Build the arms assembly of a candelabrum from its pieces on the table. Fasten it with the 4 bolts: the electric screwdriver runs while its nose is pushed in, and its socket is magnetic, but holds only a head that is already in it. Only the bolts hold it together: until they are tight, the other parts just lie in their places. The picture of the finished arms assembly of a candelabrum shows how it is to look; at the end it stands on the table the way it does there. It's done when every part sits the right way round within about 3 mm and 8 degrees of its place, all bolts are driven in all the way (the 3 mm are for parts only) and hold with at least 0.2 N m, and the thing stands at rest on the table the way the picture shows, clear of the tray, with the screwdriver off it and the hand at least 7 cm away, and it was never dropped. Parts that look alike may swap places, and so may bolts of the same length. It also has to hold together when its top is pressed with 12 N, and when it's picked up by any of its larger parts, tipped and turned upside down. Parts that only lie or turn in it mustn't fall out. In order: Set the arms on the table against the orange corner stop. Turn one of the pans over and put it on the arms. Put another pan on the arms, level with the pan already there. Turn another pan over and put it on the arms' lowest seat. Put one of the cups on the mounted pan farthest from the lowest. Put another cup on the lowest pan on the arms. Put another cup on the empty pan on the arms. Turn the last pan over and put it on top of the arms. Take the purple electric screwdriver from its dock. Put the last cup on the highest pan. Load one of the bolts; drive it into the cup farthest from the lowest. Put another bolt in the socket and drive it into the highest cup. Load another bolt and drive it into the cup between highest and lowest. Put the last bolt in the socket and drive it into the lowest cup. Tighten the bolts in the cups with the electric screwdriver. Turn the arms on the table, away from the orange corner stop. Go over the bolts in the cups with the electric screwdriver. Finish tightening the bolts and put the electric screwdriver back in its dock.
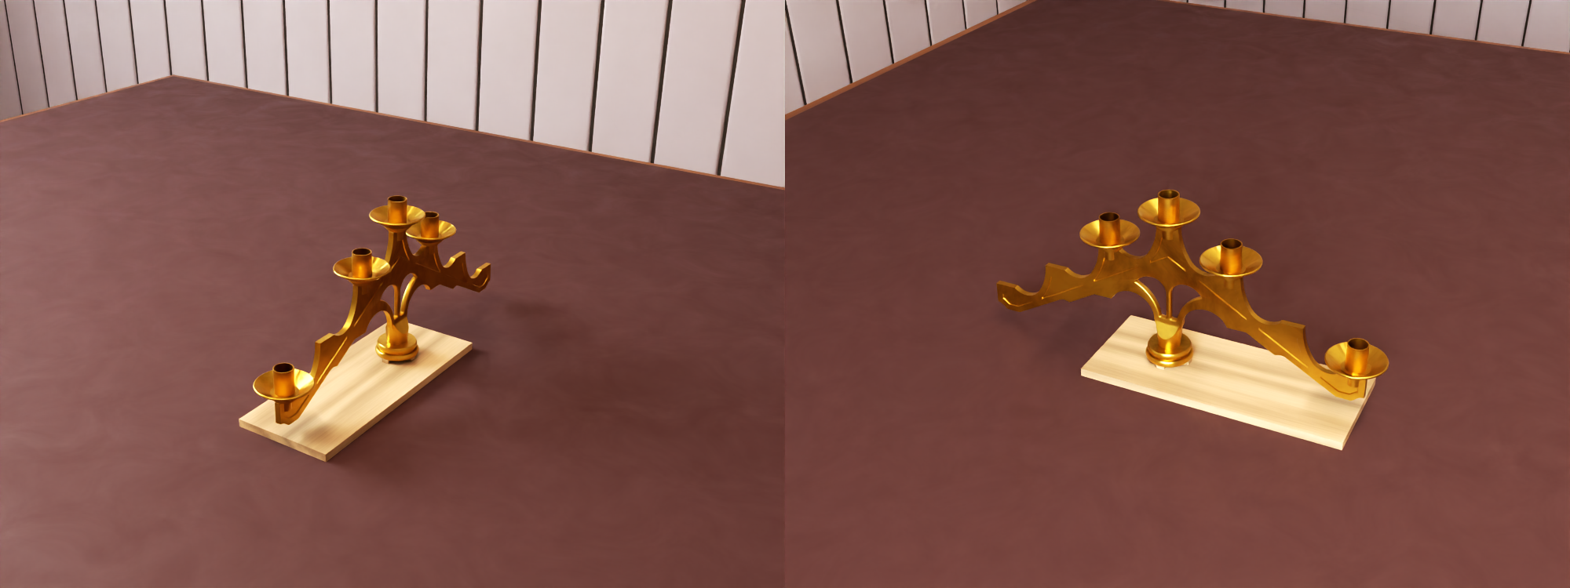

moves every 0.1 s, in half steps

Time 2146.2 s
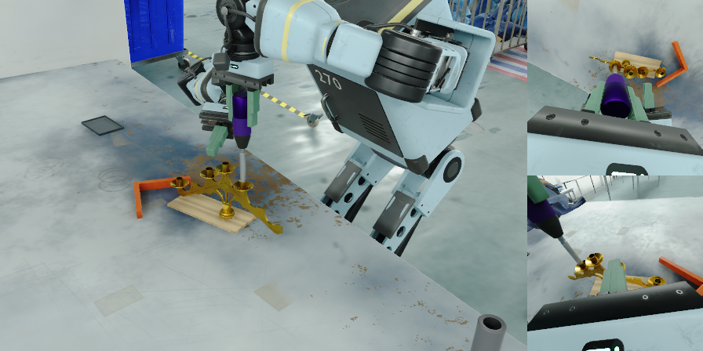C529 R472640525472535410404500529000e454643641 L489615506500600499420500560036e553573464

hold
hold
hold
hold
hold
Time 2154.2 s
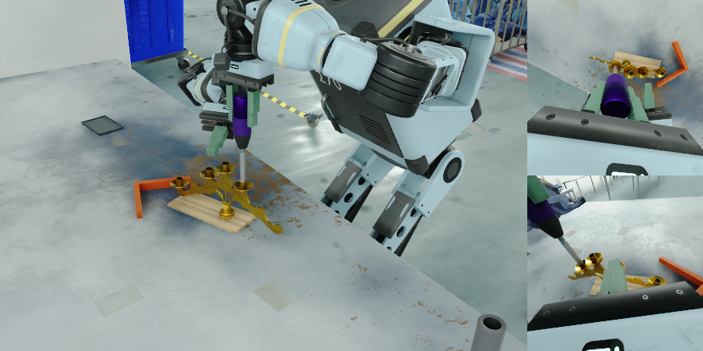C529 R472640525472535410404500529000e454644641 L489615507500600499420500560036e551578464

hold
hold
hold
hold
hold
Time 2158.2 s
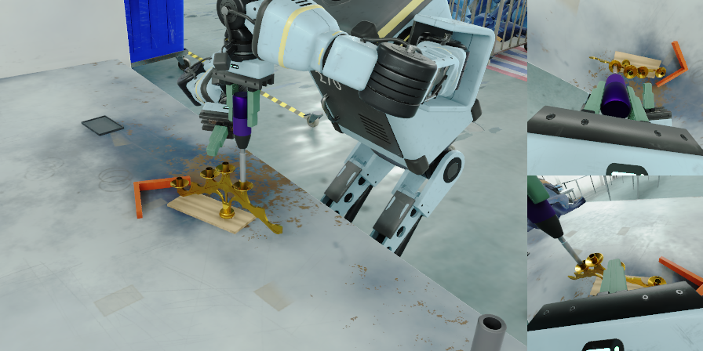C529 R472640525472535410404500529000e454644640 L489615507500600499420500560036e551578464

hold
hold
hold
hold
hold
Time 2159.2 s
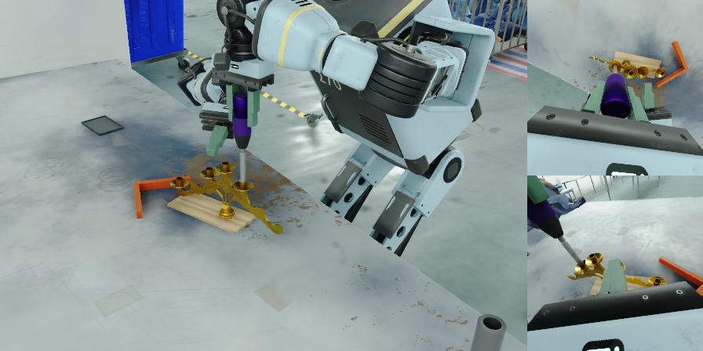C529 R472640525472535410404500529000e454644640 L489615507500600499420500560036e551578464

hold
hold
hold
hold
hold
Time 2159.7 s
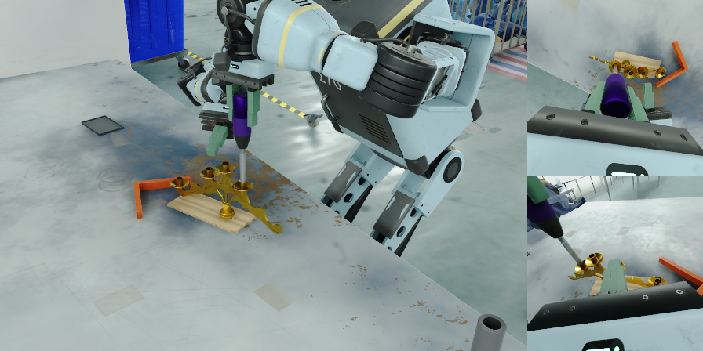C529 R472640525472535410404500529000e454644640 L489615507500600499420500560036e551578464

hold
hold
hold
hold
hold
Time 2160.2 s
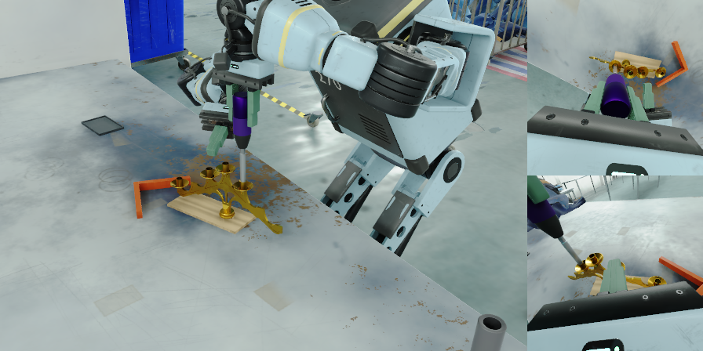C529 R472640525472535410404500529000e454644640 L489615507500600499420500560036e551578464

hold
hold
hold
hold
hold
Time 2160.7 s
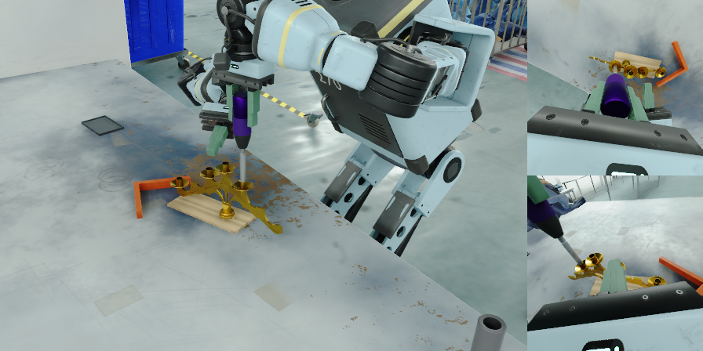C529 R472640525472535410404500529000e454644640 L489615507500600499420500560036e551578464

hold
hold
hold
hold
hold
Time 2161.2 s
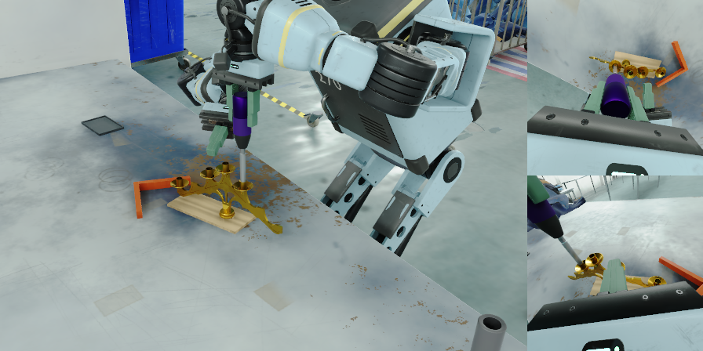C529 R472640525472535410404500529000e454644640 L489615507500600499420500560036e551578464

hold
hold
hold
hold
hold
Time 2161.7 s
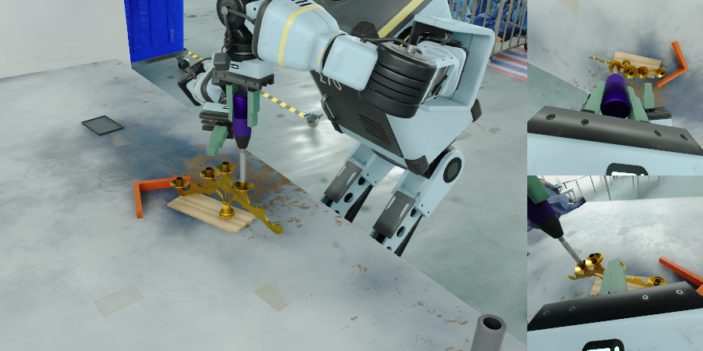C529 R472640525472535410404500529000e454644640 L489615507500600499420500560036e551578464

hold
hold
hold
hold
hold
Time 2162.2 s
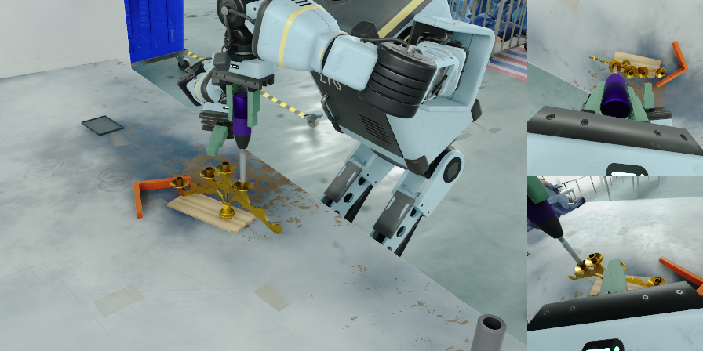C529 R472640525472535410404500529000e454644640 L489615507500600499420500560036e551578464

hold
hold
hold
hold
hold
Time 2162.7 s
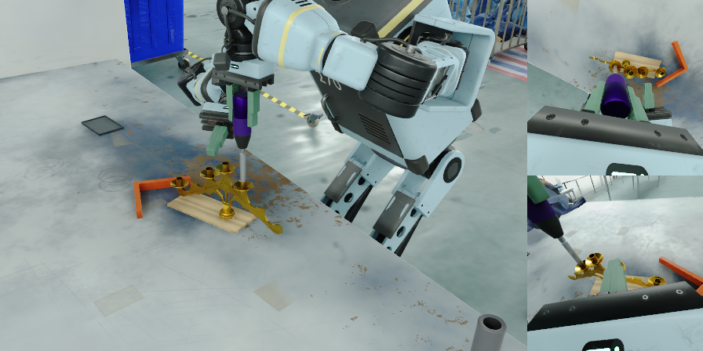C529 R472640525472535410404500529000e454644640 L489615507500600499420500560036e551578464

hold
hold
hold
hold
hold
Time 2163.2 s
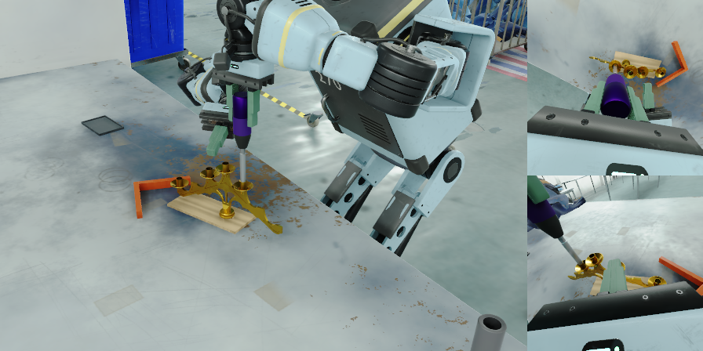C529 R472640525472535410404500529000e454644640 L489615507500600499420500560036e551578464

hold
hold
hold
hold
hold
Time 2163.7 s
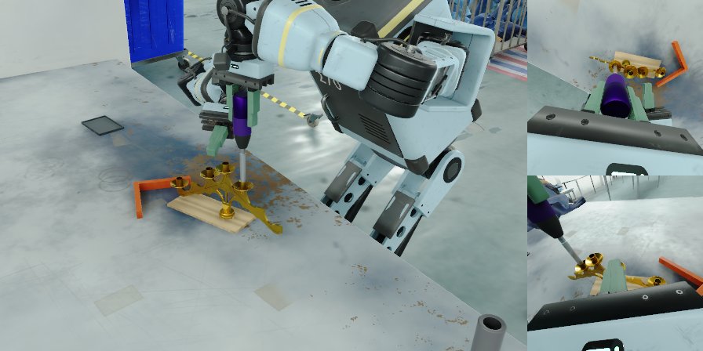C529 R472640525472535410404500529000e454644640 L489615507500600499420500560036e551578464

hold
hold
hold
hold
hold
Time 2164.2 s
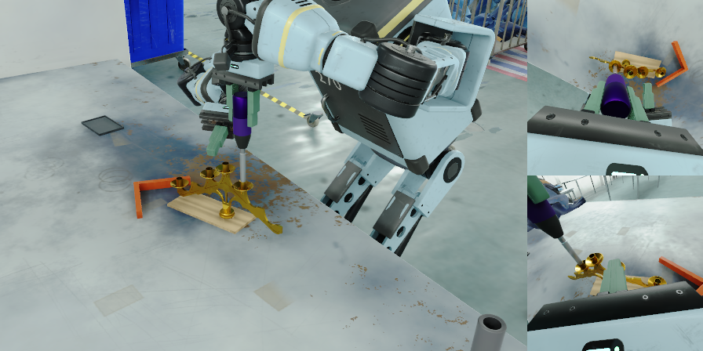C529 R472640525472535410404500529000e454644640 L489615507500600499420500560036e551578464

hold
hold
hold
hold
hold
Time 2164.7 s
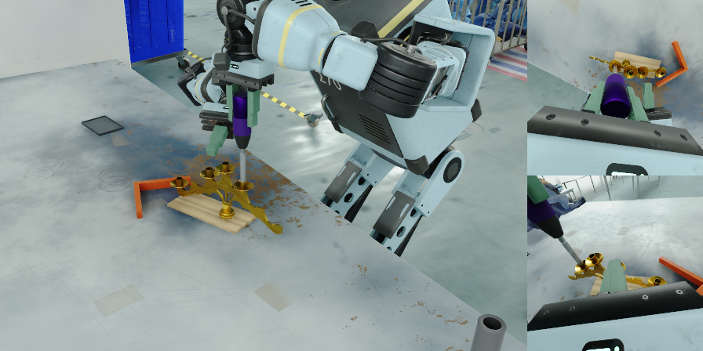C529 R472640525472535410404500529000e454644640 L489615507500600499420500560036e551578464

hold
hold
hold
hold
hold
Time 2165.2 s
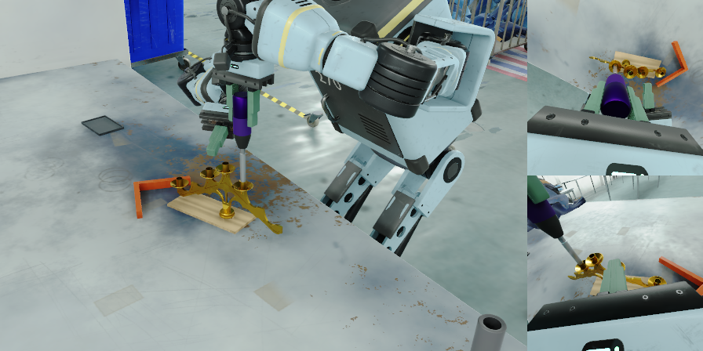C529 R472640525472535410404500529000e454644640 L489615507500600499420500560036e551578464

hold
hold
hold
hold
hold
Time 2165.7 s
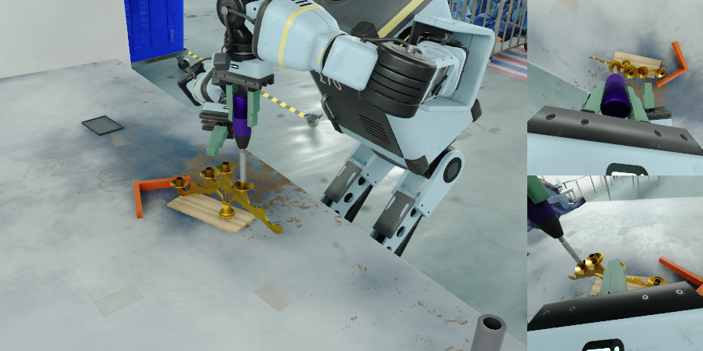C529 R472640525472535410404500529000e454644640 L489615507500600499420500560036e551578464

hold
hold
hold
hold
hold
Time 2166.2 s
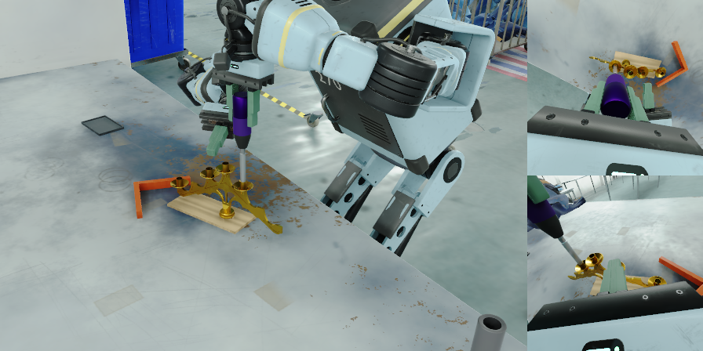C529 R472640525472535410404500529000e454644640 L489615507500600499420500560036e551578464

hold
hold
hold
hold
hold
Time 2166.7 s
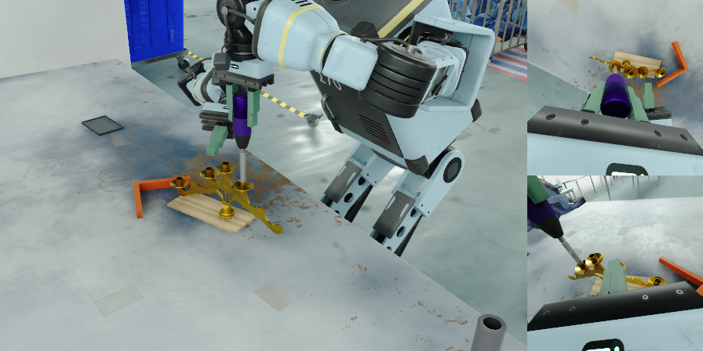C529 R472640525472535410404500529000e454644640 L489615507500600499420500560036e551578464

hold
hold
hold
hold
hold
